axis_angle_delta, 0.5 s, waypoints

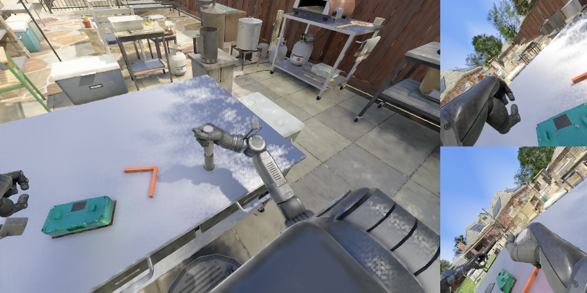R 450 -175 206, -1 100 8, 99 -1 16, 0, tips 37 65 101, 20 34 73, 5 33 73, -9 28 69, -21 27 68. L 508 266 186, 47 1 -88, -86 21 -46, 1, tips 17 -35 107, 18 -59 108, 6 -43 74, -10 -40 66, -21 -39 59. Base. Head -32 45. Camera 91 -43 593, 55 -38 -75, -53 -85 3

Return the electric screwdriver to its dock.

right position: 0.1 0.1 -0.7; rotation: -0.99 0.07 0.10 0.5; thumb: -0.3 0.7 -0.5; index: 0.3 1.0 -2.0; middle: 0.0 0.9 -1.7; ring: -0.2 1.6 -1.4; little: -0.1 1.1 -2.2
left position: 0.0 0.0 0.0; gripper: 0.1; thumb: 0.0 0.0 0.0; index: 0.0 -0.1 0.0; middle: 0.0 0.0 0.0; ring: 0.0 -0.1 -0.1; little: 0.0 0.0 0.0
base: 0.0 0.0 0.0
head: 0.1 0.0
